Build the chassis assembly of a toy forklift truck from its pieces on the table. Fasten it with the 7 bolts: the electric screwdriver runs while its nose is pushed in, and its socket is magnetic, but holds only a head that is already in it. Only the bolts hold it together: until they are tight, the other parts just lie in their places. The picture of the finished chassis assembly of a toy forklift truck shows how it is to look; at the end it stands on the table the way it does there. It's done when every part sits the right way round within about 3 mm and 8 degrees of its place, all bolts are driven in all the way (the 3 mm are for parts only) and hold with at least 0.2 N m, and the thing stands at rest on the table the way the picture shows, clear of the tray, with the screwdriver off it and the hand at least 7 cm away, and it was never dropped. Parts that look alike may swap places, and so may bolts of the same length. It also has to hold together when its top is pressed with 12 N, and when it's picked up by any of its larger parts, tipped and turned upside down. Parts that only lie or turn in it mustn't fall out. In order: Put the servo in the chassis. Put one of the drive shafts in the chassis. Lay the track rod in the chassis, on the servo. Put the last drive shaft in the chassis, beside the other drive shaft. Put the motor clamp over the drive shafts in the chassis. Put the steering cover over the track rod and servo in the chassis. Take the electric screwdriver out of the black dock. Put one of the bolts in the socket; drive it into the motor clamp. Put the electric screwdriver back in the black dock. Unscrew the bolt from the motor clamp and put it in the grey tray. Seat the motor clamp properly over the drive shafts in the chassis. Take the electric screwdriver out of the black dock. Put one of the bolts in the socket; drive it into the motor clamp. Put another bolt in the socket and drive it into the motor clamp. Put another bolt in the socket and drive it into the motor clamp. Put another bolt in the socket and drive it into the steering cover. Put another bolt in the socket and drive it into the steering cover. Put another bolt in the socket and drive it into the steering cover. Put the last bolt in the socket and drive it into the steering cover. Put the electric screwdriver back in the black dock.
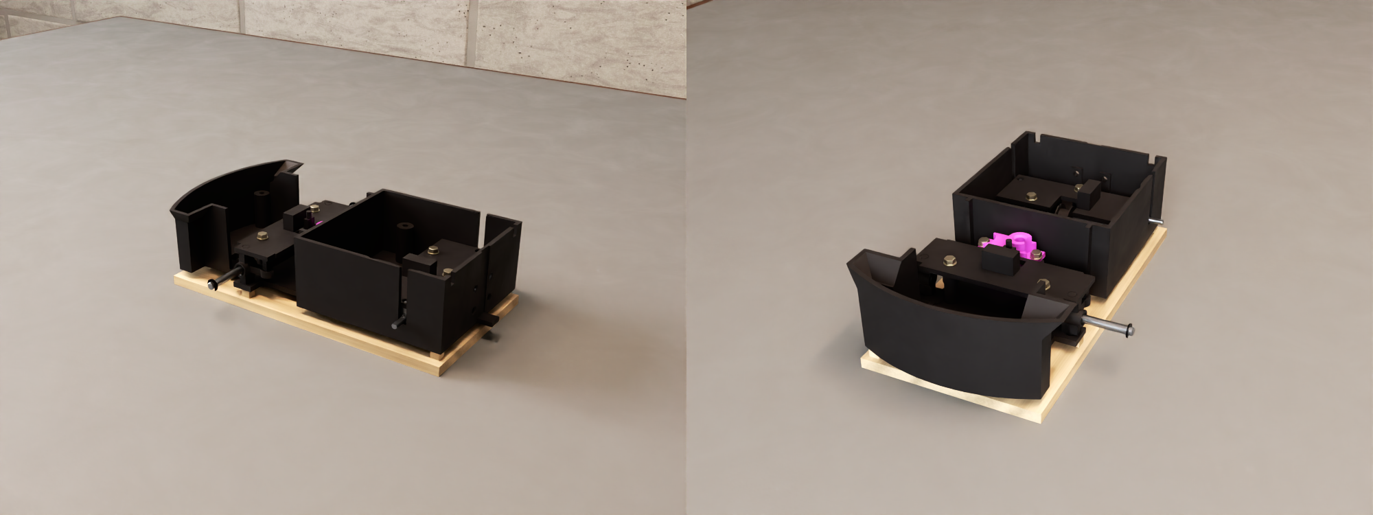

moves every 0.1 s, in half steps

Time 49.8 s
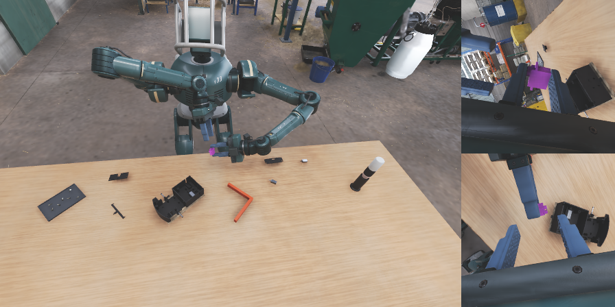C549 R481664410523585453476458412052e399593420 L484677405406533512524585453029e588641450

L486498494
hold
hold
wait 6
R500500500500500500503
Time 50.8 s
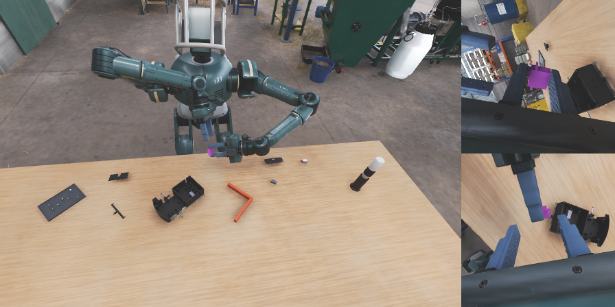C549 R481664410523585453476458412052e399593419 L483677404406531511523585453029e587642449

R502508495
R504522487500500500492
R507536478
R509544475500500500493
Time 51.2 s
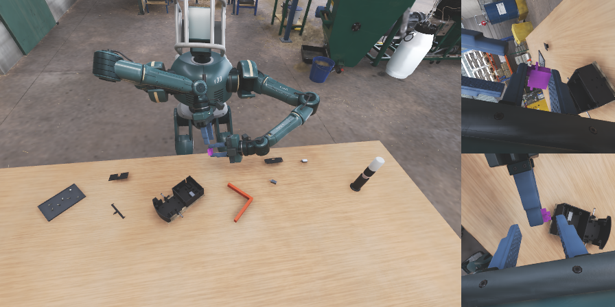C549 R482667408523585453476458412048e401596417 L483677404406531511523585453029e587642449

R509540478
R507532483
R505520488
hold
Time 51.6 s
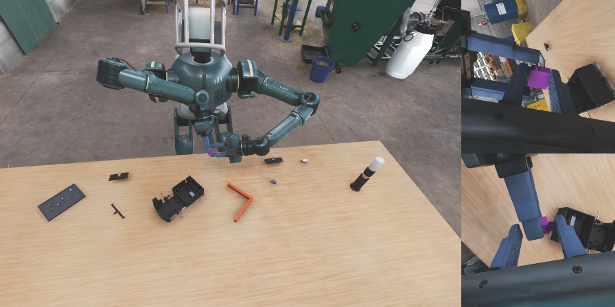C549 R484676404523585453476458412045e404599414 L483677404406531511523585453029e587642449

hold
hold
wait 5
R500500500500500500493
hold
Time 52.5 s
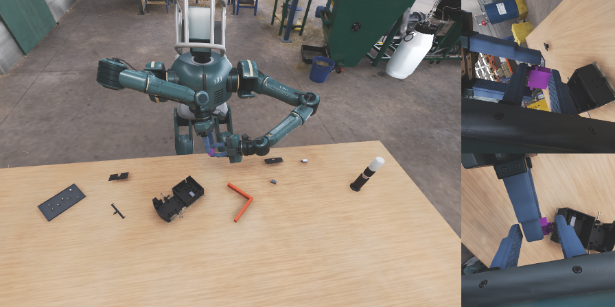C549 R484676404523585453476458412045e404599414 L483677404406531511523585453029e587642449

R500500500500500500493
R500500500500500500493
hold
hold
hold
R500500500500500500493
R500500500500500500504
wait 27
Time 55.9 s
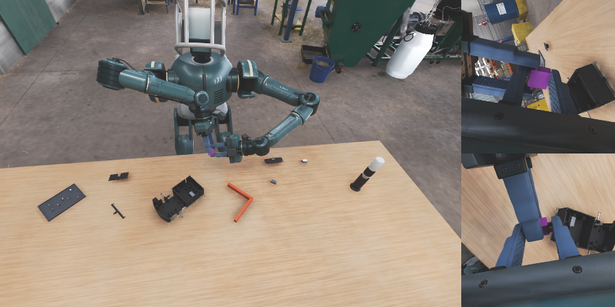C549 R484676404523585453476458412036e404599414 L483677404406531511523585453029e587642449

L500500500500500500515
L500500500500500500509
hold
hold
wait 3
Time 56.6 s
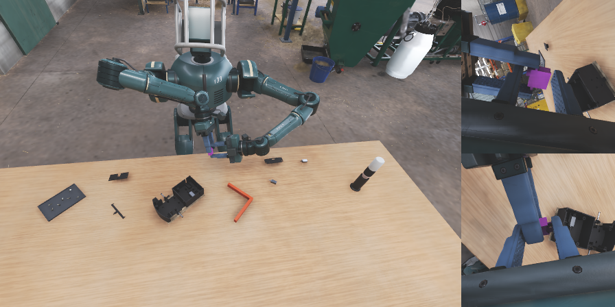C549 R484676404523585453476458412036e404599414 L483677404406531511523585453038e587642449

L511496499
L528492497
L546490494497502499500
R500500500500502500500 L562490490494502497500
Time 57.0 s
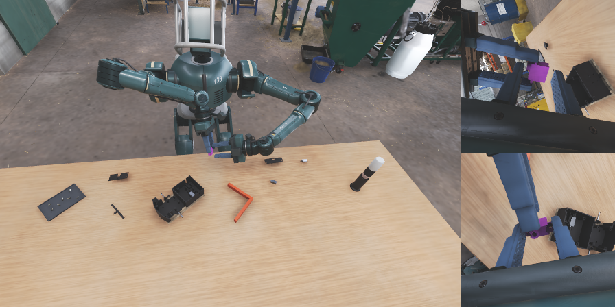C549 R484676404523585453476458412036e404599414 L488675404406532511523585453038e590641452

R500500500505516493500 L564498494486506491500
R503500501509534482500 L557506497480508483500
R500500500515552472500e500502500 L547514500476510481500
R500500500517564464500 L544516502474512480500
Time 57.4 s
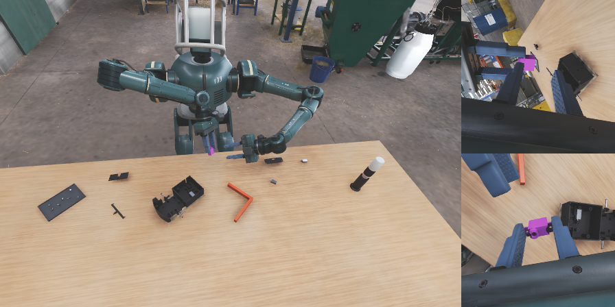C549 R484676404522586453451468419036e404600413 L501676403410542511528575440038e593638457

R500500500518570461500 L544518502473514478500
R500502500520572460500 L544520502473514478503
R500500500520574460500e499508494 L543520500476516479500
R500500500518574461500 L541520501476516479497
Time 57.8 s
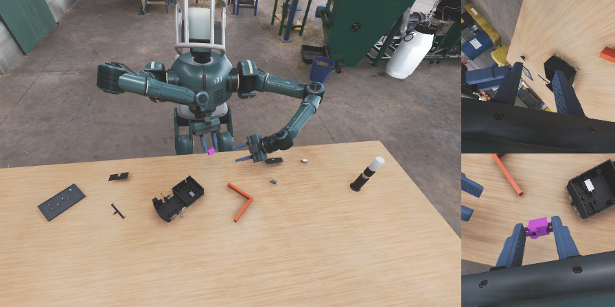C549 R484676404522586454411499455036e403602412 L510680403419558510531557424041e594636460

R500500500516564465500 L543518500476516479500
R500500500513550473500 L543518500477518478500
R491504491511534483500 L545518499479520477500
R483508480512520492500 L544516502479520477500
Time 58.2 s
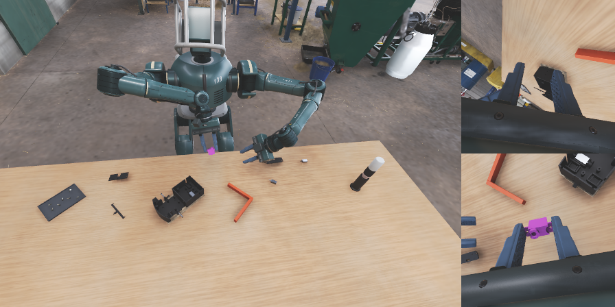C549 R483676403522586454402521492036e402604411 L520684403431571509528537411037e595634463

R473514469516518496500e467516497 L546516501479520477500
R464520460520522499500 L546516501480522479500
R457522452521524498500 L546518501482522478503
R455522447523526497500 L544518502484522477500
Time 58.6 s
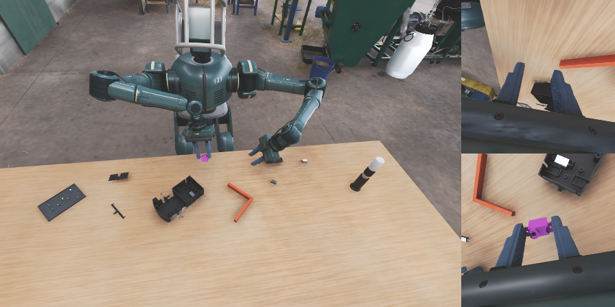C549 R476680395518591463403523511036e394609410 L530688404445583507517519403040e596633465

R455522447522526500500 L544516502484524477496
R455520447522528500500 L546516501485524479495e500488504
R455520449521528501500 L546516498486524478500
R455522449520528503500 L545516499488526477500
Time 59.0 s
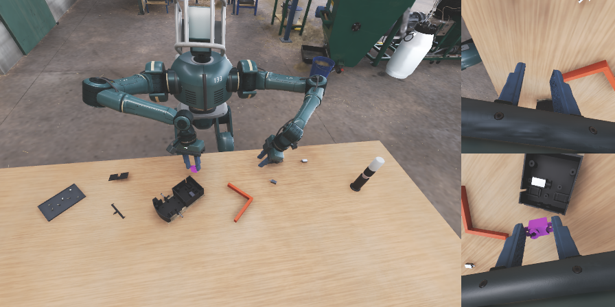C549 R466684383512596476408520534036e387615409 L539691404460592505502506400035e596631466

R455520447521528505500 L546518501488526477500
R457518448520528503500 L546516501488526477500
R457518448518528504500 L544514502490526476500
R459522447519528506500 L544514502493526477500
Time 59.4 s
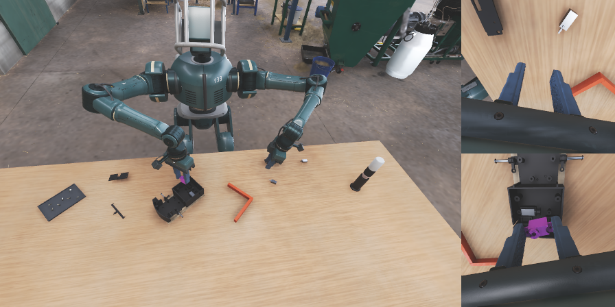C549 R456689372505599489417511555036e386620408 L549695404477597503482499402035e597631468

R463526450517526507500 L547516500493526477500
R465530455514524506500 L546514498493526477500
R476532472509516504500 L542512499495524478500
R490532489 L536510500497522481500
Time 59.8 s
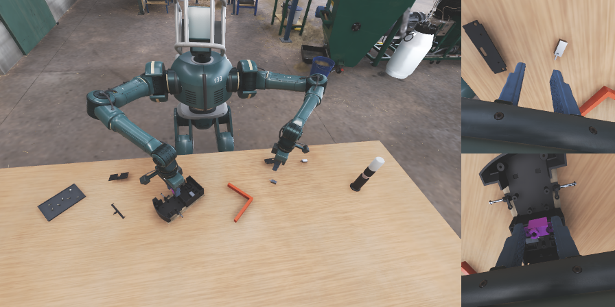C549 R449695363500600500427500569036e389625405 L559698404494600501463499407035e597631468

R500522500 L522506500498514488500
L510502502
hold
hold
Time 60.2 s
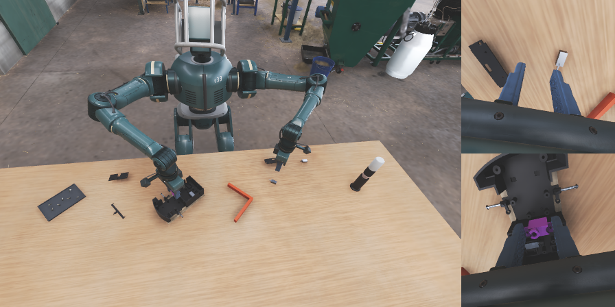C549 R449698363500600500428500569036e389627405 L562699404500600500458500409035e597631469

hold
hold
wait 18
R499510498505500504500
R499524498510500511500
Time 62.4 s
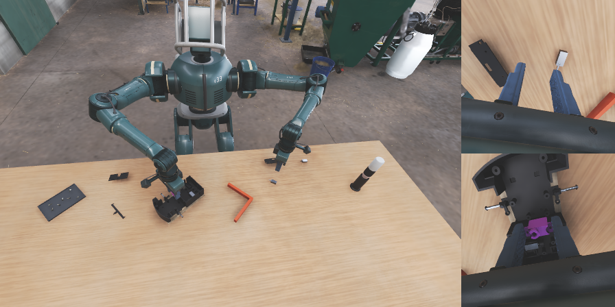C549 R449698363499600501428499569036e390627404 L562699404500600500458500409035e597631469

R501530497511500512500
R501526497508500512500
R499520498506500508500
R499512498
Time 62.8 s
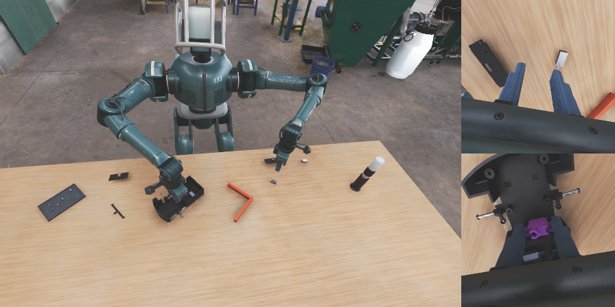C549 R449704362491599508428488568036e396630402 L562699404500600500458500409035e597631469

hold
R502500499
hold
R501500497
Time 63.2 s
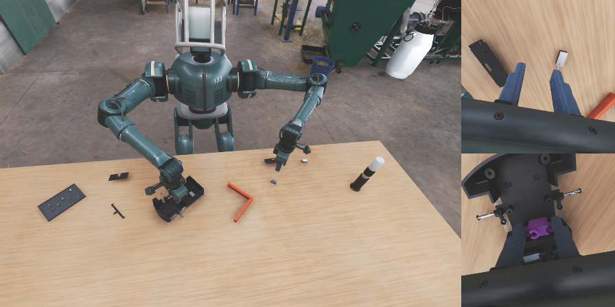C549 R449705362491599508428488568036e397631402 L562699404500600500458500409035e597631469

hold
R501500497496500497500
R501500497493502495500e488490506
R500502500491502491500 Le497496499
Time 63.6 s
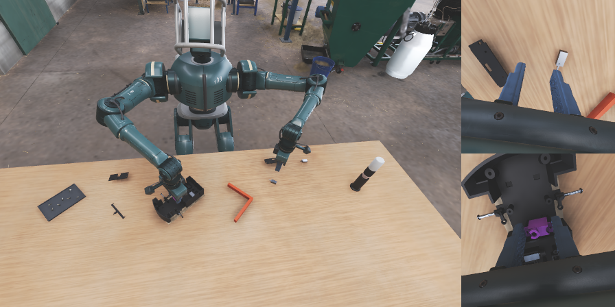C549 R449705362494600505428492569036e396630402 L562699404500600500458500409035e597631469

R500502500492500493500
R500502500495500494500
hold
hold
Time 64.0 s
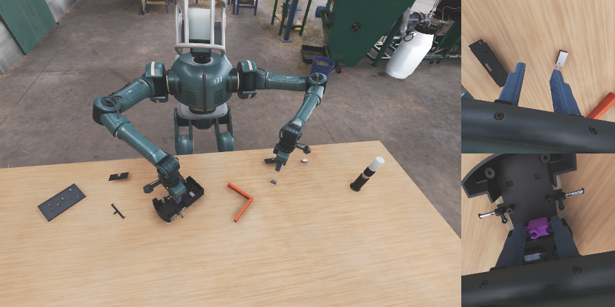C549 R449705362497600502428496569036e392629403 L562699404500600500458500409035e597630469

R500502500
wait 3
R500496500
R500492500
R500488500502500504500
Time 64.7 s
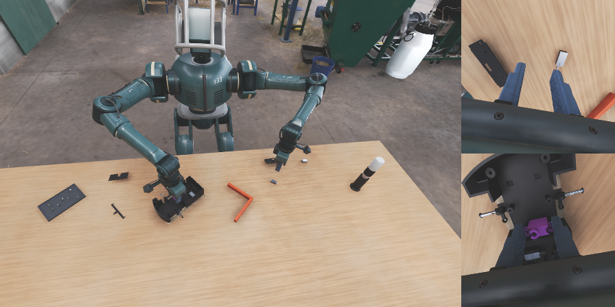C549 R449704362497600502428496569036e392629403 L562699404500600500458500409035e597630469

R498488501505500504500
R499492503
R498496501501500502500
R500500500501500502500
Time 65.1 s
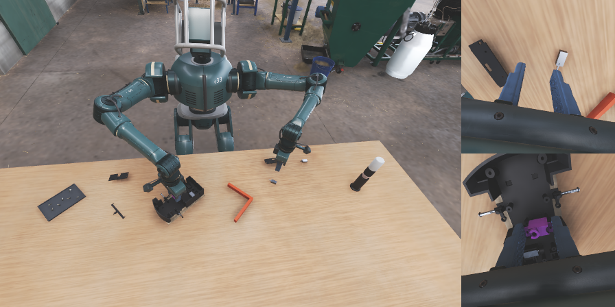C549 R449703362495600504428493569036e393628403 L562699404500600500458500409035e597630469

hold
hold
hold
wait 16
R502504499505498504500
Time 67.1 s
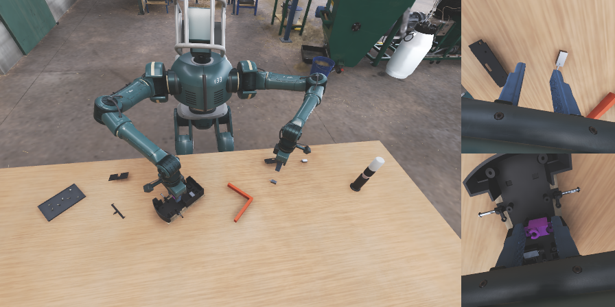C549 R449703362494600505428492569036e394628403 L562699404500600500458500409035e597630469

R502510499507498510500
R502512499
R502508499
R502502499
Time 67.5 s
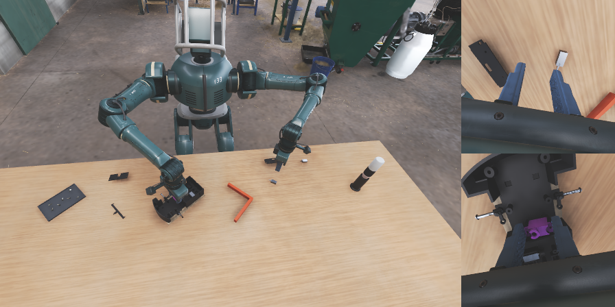C549 R450705362490599508428488568036e398630402 L562699404500600500458500409035e597630469

hold
R502500499
R501502497
hold
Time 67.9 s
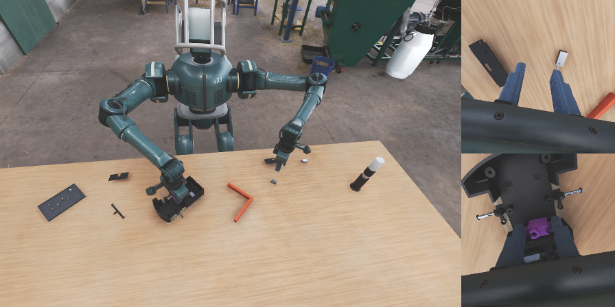C549 R450705362490599508428487568036e398630402 L562699404500600500458500409035e597630469

R504502498496500497500
R502502499495500494500
R500502500493500490500
R500504500493500490500
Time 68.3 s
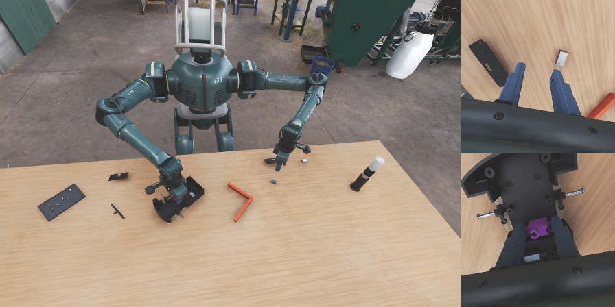C549 R450705362494600504428492569036e395630403 L562699404500600500458500409035e597630469

R500504500495500494500
hold
hold
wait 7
R502502499497500499500
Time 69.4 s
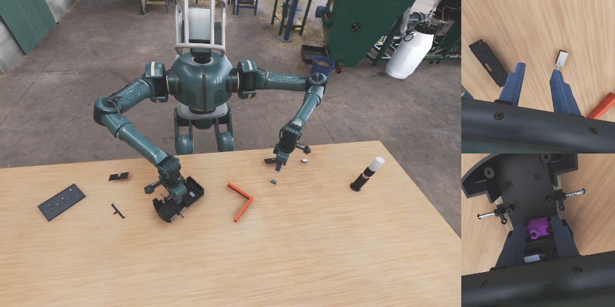C549 R450706362496600502427496569036e393630403 L562699404500600500458500409035e597630469

R500504500494500497500
R500506500493500495500
R500506500
R500508500
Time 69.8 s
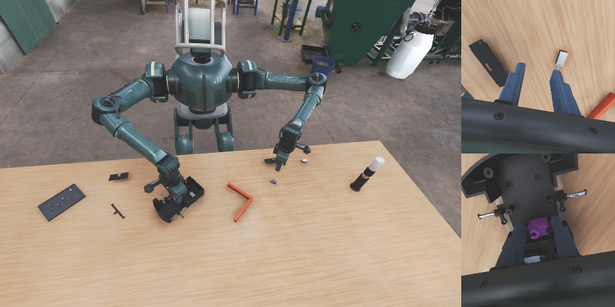C549 R450707362499600498427500569036e391630404 L562699404500600500458500409035e597630469

R500510500
R502512499
R500500500
hold
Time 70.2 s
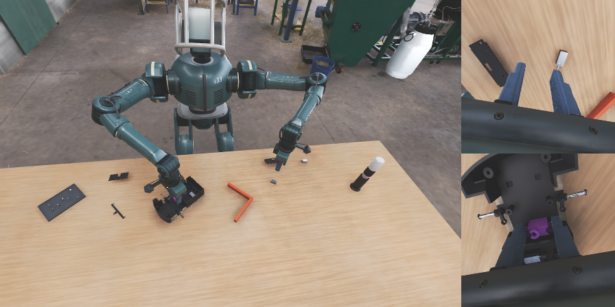C549 R450707362499600498427500569036e391630404 L562699404500600500458500409035e597630469

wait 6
R500502500
R500504500
R500506500
R500510500
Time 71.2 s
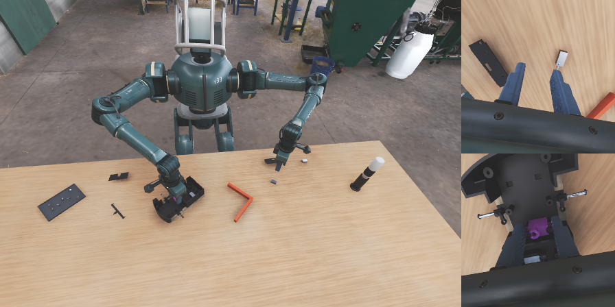C549 R450707362499600498427500569036e391630404 L562699404500600500458500409035e597630469

R500514500
R500500500
hold
hold
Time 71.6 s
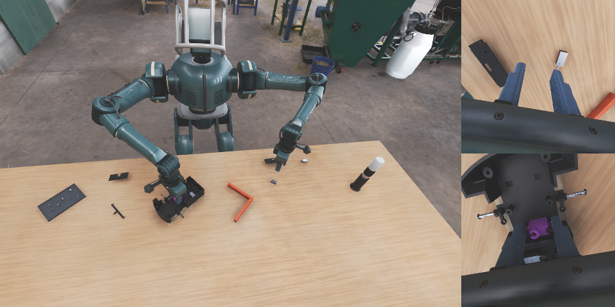C549 R450707362498600498427500569036e391630404 L562699404500600500458500409035e597630469

hold
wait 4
R500502500
R498504501
R500506500
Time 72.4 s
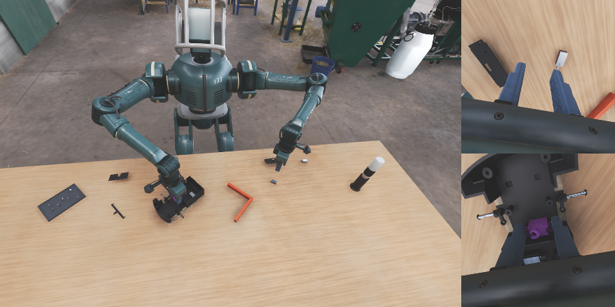C549 R450707362499600498427500569036e391630404 L562699404500600500458500409035e597630469

R500508500
R500508500
R500508500
R500510500
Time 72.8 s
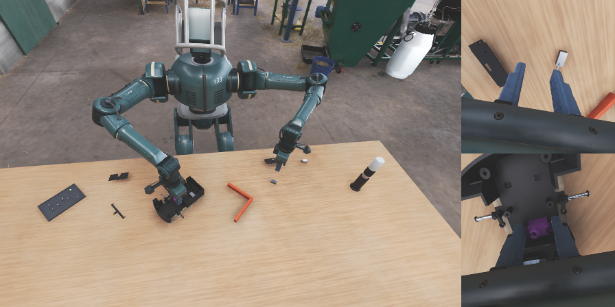C549 R450709362499600498427500569036e391631403 L562699404500600500458500409035e597630469

R498508501
R498508501
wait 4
R498508501500500500514
R498508501500500500506
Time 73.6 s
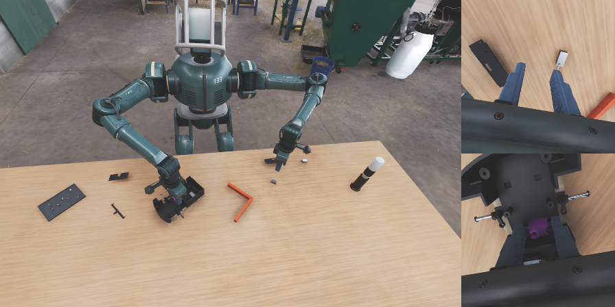C549 R450709362499600498427501569039e391631403 L562699404500600500458500409035e597630469

hold
hold
hold
hold
R502498499
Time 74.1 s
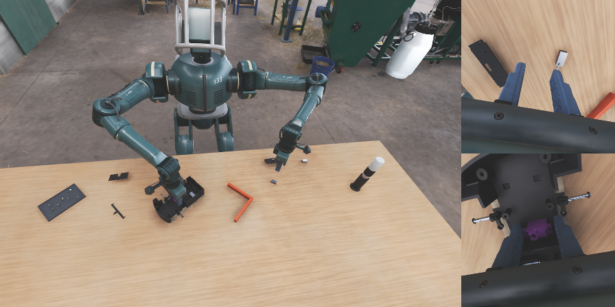C549 R450710362499600498427500569042e391631403 L562699404500600500458500409035e597630469

R502490499
R500478500
R500468500
R500460500
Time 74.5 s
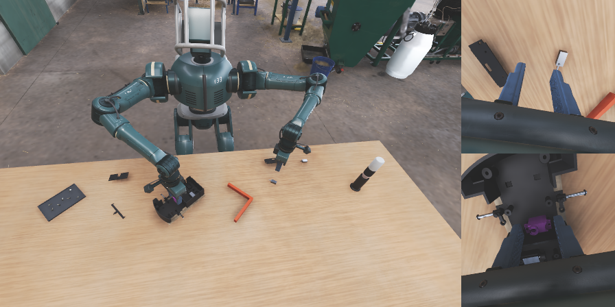C549 R450706362499600498427500569042e391630404 L562699404500600500458500409035e597630469

R499452498
R499450498
R500460500
R501474502
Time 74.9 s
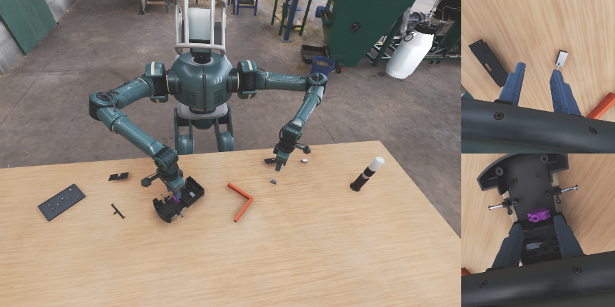C549 R450696362499600498427500569042e390625405 L562699404500600500458500409035e597630469

R500488500
R500496500
hold
hold
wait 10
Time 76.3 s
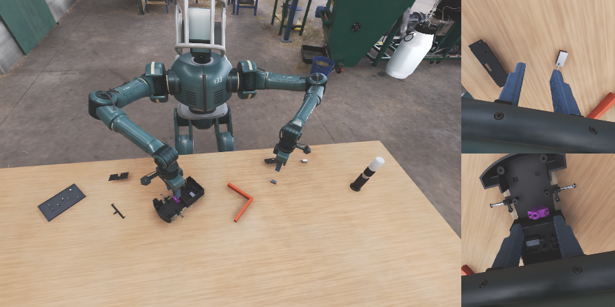C549 R450695362499600498427500569042e390625405 L562699404500600500458500409035e597630469

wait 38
L499500498500504500505
L498504496500516500500
L497506495500528500500
L496508493500534500500
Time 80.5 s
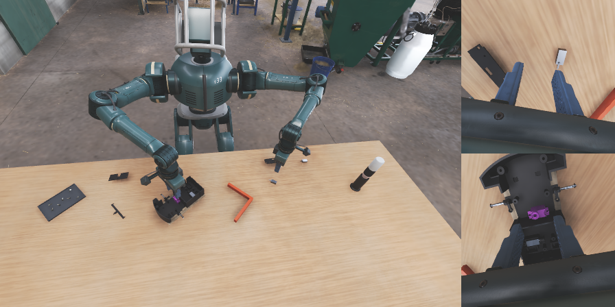C549 R450694362499600498427500569042e390625405 L562699404500600500451500413040e597630468

L495506491500536500500
L495506491500536500500
L496508493500538500504
L496508493500538500500
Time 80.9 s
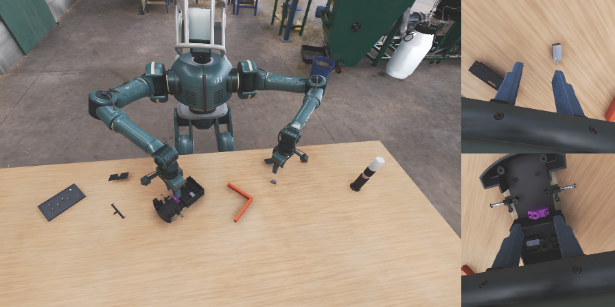C549 R450694362499600498427500569042e390625405 L561701402500600501429500430040e596631466

L496508493498536501500
L496508493498536501500
L498508492500538500504e495496491
L496506493500538500500
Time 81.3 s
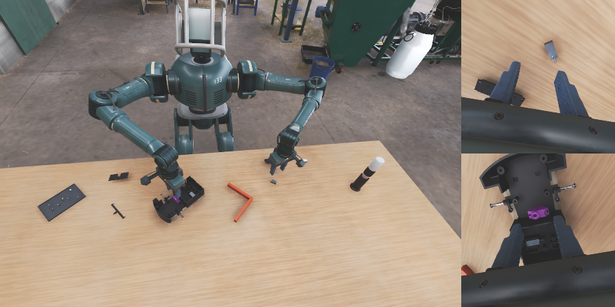C549 R450694362499600498427500569042e390625405 L560703400500600500410500456048e595632464

L495506491500536500500
L495510491500536500500
L495510491500538500503
L496508493500538500500
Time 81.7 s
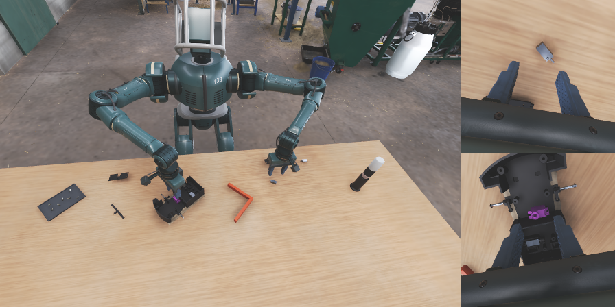C549 R450695362499600498427500569042e390625405 L559705398500600500402500482051e594632462

L496506493500536500500
L496508493498536501500
L496508493498538501500
L496508493500538500500
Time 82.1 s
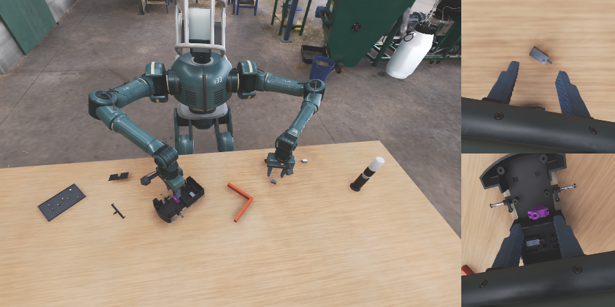C549 R450694362499600498427500569042e390625405 L558706397499600500401499510051e594633460

L495508491500538500500
L497508490500536500500
L498512492500534500503e495498491
L498524496500524500500
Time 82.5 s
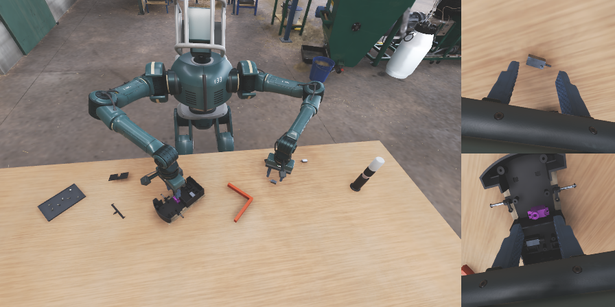C549 R450694362499600498427500569042e390625405 L558708395499600500407499537051e593634458

L499532498500512500500
L500534500500504500495
L500526500
hold
